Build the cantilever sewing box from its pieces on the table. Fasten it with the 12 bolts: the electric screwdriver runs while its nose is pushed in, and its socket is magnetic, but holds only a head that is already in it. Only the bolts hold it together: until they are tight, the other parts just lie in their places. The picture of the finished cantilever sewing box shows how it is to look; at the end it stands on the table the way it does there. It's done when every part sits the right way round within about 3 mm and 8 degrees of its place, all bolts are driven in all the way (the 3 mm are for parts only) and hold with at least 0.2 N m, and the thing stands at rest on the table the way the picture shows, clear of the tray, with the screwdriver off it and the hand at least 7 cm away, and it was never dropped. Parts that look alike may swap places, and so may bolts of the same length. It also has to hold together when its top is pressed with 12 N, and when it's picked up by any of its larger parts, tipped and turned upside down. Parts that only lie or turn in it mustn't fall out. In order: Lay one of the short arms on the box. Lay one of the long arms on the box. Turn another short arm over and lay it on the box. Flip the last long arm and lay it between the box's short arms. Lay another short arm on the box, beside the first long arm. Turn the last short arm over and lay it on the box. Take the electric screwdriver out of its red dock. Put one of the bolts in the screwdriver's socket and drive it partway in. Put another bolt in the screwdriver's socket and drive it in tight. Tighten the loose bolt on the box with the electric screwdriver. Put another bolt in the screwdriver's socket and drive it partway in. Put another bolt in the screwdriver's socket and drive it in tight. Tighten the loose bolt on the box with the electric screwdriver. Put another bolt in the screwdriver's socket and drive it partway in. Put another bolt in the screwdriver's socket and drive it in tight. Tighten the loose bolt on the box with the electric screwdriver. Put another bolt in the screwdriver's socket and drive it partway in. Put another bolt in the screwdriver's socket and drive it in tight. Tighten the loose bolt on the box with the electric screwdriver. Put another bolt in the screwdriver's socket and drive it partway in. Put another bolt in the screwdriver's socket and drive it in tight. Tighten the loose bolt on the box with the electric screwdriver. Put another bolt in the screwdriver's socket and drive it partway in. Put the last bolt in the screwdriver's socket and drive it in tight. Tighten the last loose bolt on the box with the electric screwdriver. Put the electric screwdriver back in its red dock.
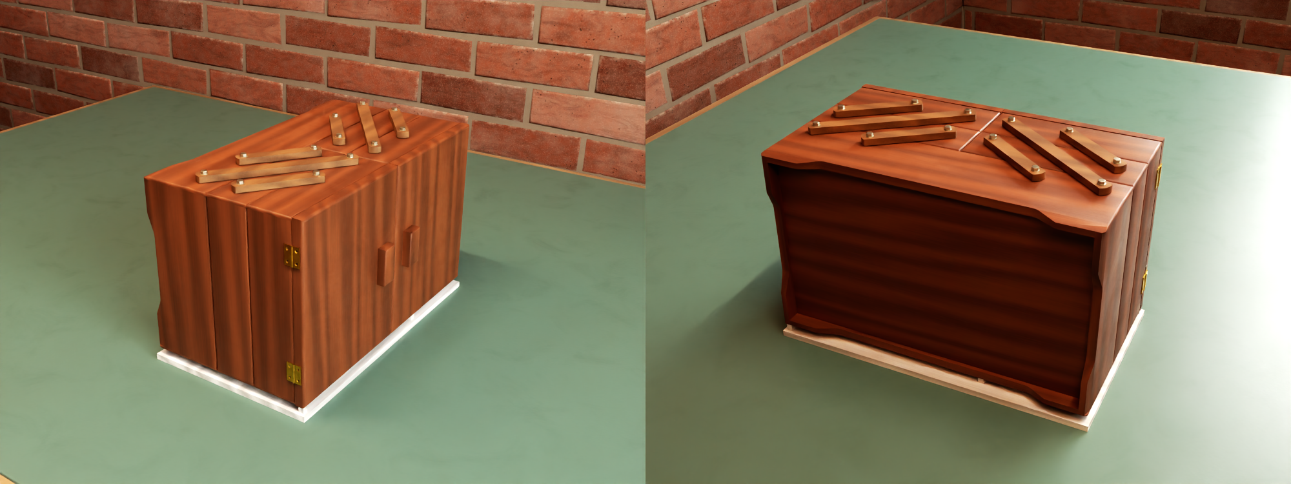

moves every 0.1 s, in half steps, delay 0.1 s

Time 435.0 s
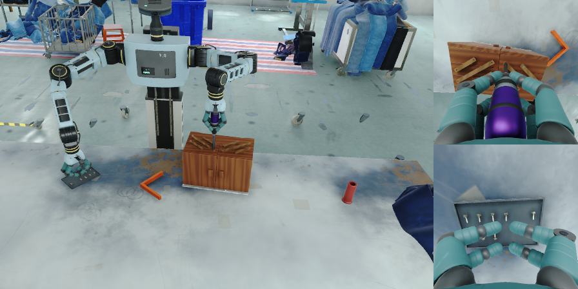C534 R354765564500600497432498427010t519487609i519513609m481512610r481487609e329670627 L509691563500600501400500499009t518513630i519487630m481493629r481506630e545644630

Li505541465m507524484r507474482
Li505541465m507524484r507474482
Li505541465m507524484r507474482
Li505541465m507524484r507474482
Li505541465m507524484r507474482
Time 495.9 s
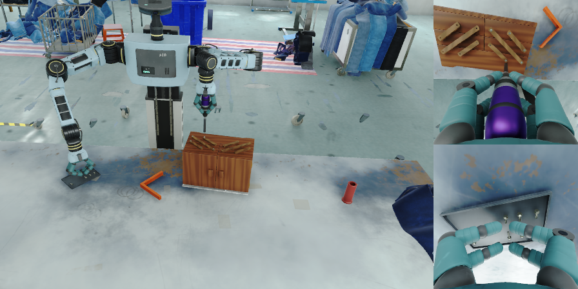C534 R358769566518596479579499562008t519488609i519512609m481512609r481488609e324666632 L499683587500600502400500500009t518513630i519487630m481494629r481506630e552645639

R500506504 Li506541465m508523485r508473481
R500504502 Li506541465m508523485r508473481
R500504502 Li506541465m508523485r508473481
R500504502 Li506541465m508523485r508473481
R500504502 Li506541465m508523485r508473481
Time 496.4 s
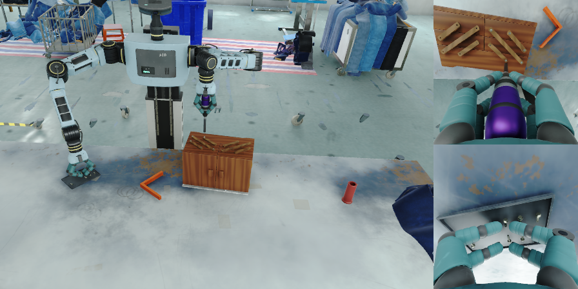C534 R358770567518596478579499562008t519488609i519512609m481512609r481488609e324667632 L499683587500600502400500500009t518513630i519487630m481494629r481506630e552645639

R500506502 Li506541465m508523485r508473481
R500508502 Li506541465m508523485r508473481
R500498502 Li506541465m508523485r508473481
Li506541465m508523485r508473481
Ri500501501 Li506541465m508523485r508473481
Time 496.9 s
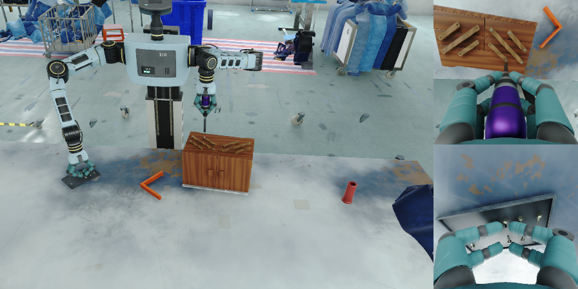C534 R358770566518596479579499562007t519488609i519512609m481512609r481488609e325667632 L499683587500600502400500500009t518513630i519487630m481494629r481506630e552645638

Rt500500501 Li506541465m508523485r508473481
Li506541465m508523485r508473481
Li506541465m508523485r508473481
Li506541465m508523485r508473481
R500502502 Li506541465m508523485r508473481
R500504502 Li506541465m508523485r508473481
R500506504t500505500i500495500m500495500r500505500 Li506541465m508523485r508473481
Li506541465m508523485r508473481
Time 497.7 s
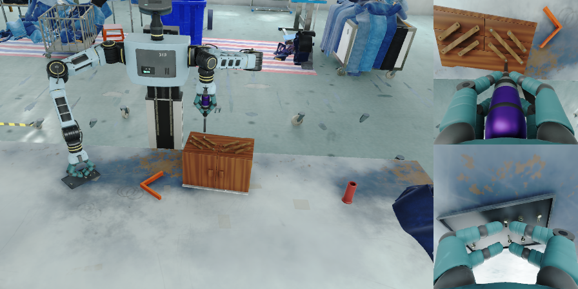C534 R358770566518596478579499562006t519489609i519511609m481511609r481489609e325667632 L499683587500600502400500500009t518513630i519487630m481494629r481506630e552645639

Rt500505500i500495500m500495500r500505500 Li506541465m508523485r508473481
R500504502t500504501i500496501m500495500r500505500 Li506541465m508523485r508473481
R500502502t500500501i500499500m500499499r500502499 Li506541465m508523485r508473481
Rt500502499i500497498m500496497r500504497 Li506541465m508523485r508473481
R498500502i500497498r500504496 Li506541465m508523485r508473481
R492498497m500495497r500504497 Li506541465m508523485r508473481
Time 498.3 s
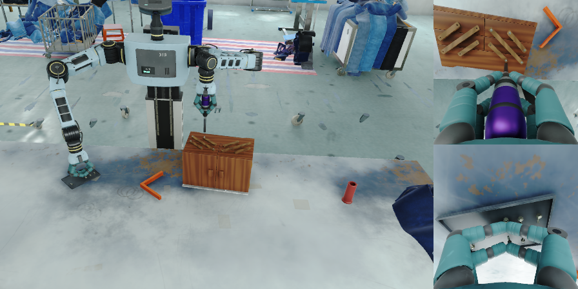C534 R358771567518596479579499562000t519495608i519506608m481506609r481494609e325667632 L499683587500600502400500500009t518513630i519487630m481494629r481506630e552645638

R488498495 Li506541465m508523485r508473481
R485498491r500504497 Li506541465m508523485r508473481
R483498491t500502499i500496498m500495497r500505497 Li506541465m508523485r508473481
R485498489r500506496 Li506541465m508523485r508473481
R487498491t500503498m500494496 Li506541465m508523485r508473481
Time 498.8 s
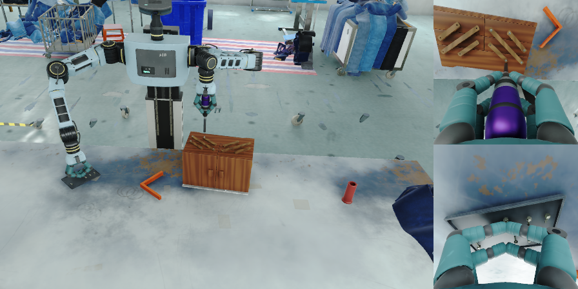C534 R355770565518596479579499561000t519495608i519505608m481506609r481494609e325668632 L499683587500600502400500500009t518513630i519487630m481494629r481506630e552645639

Ri500496497 Li506541465m508523485r508473481
R496500500506500504500t500502499i500498498m500497498r500503498 Li506541465m508523485r508473481
R500502502517500513500t500500499i500499500m500499500r500501500 Li506541465m508523485r508473481
R500504502528500522500t500498500i500502500m500502500r500498500 Li506541465m508523485r508473481
R502506502536500529500t500495500i500504500m500504500r500496500 Li506541465m508523485r508473481
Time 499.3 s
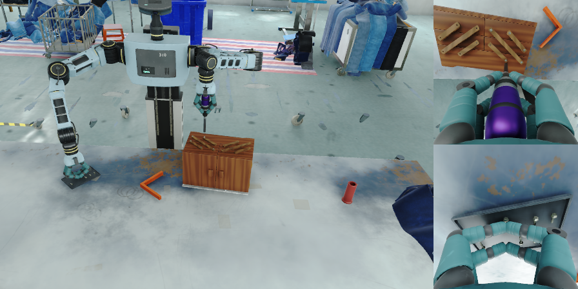C534 R353771564513598486579498562000t519495608i519506608m481507609r481493609e328668628 L499683587500600502400500500009t518513630i519487630m481494629r481506630e552645639

R502504502534500527500t500494500i500506500m500505499r500495499 Li506541465m508523485r508473481
R502502502523500518500t500495501i500505501m500504500r500496500 Li506541465m508523485r508473481
Li506541465m508523485r508473481
Li506541465m508523485r508473481
Li506541465m508523485r508473481
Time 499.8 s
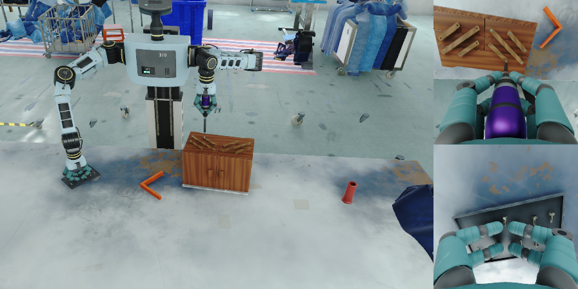C534 R353772564501600502579498561007t519488609i519511609m481511609r481489609e336670622 L499683587500600502400500500009t518513630i519487630m481494629r481506630e552645639

Rm500502500 Li506541465m508523485r508473481
Rm500502501r500499501 Li506541465m508523485r508473481
Rr500498501 Li506541465m508523485r508473481
Li506541465m508523485r508473481
Li506541465m508523485r508473481
Li506541465m508523485r508473481
Li506541465m508523485r508473481
Li506541465m508523485r508473481
R498500502 Li506541465m508523485r508473481
R496500504 Li506541465m508523485r508473481
R496506504 Li506541465m508523485r508473481
R496510504t500505500i500495500m500496501r500504501 Li506541465m508523485r508473481
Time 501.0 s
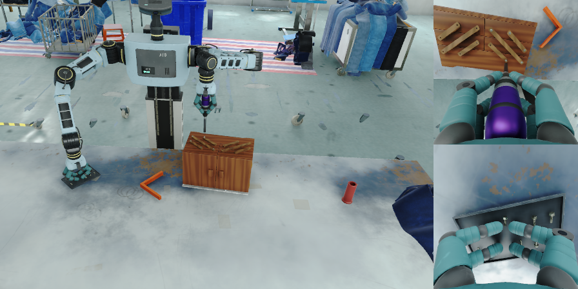C534 R353772565501600501579498561007t519488609i519512609m481512609r481488609e336670622 L499683587500600502400500500009t518513630i519487630m481494629r481506630e552645639

Li506541465m508523485r508473481
R498510504t500505500i500495500m500496501r500504501 Li506541465m508523485r508473481
Rt500504500i500496500m500496501r500504501 Li506541465m508523485r508473481
Rm500496501r500504501 Li506541465m508523485r508473481
Rt500500499i500499499m500499500r500501500 Li506541465m508523485r508473481
